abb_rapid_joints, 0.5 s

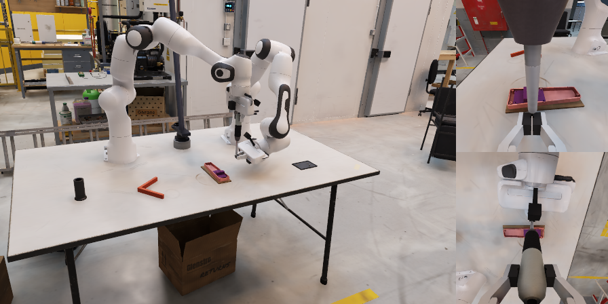R joints 52 13 -2 108 1 59 -41, 455 107 294, 0 0 -100, 100 0 0, 30. L joints -20 31 29 139 83 63 15, 456 116 96, -8 -97 -23, -100 8 0, 2. Camera 1811 -701 746, -81 45 -37, 47 88 5
T_ROB_R: MoveAbsJ [51.8,12.7,-2.2,107.7,0.5,59.4,-40.7], vmax, fine, tool0;
T_ROB_R: g_MoveTo 30.3;
T_ROB_L: MoveAbsJ [-20.5,30.9,28.9,138.5,83.0,63.1,15.3], vmax, fine, tool0;
T_ROB_L: g_MoveTo 1.8;

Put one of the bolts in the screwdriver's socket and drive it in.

T_ROB_R: MoveAbsJ [51.7,12.6,-2.3,107.9,0.7,59.3,-40.9], vmax, fine, tool0;
T_ROB_R: g_MoveTo 20.4;
T_ROB_L: g_MoveTo 0.0;
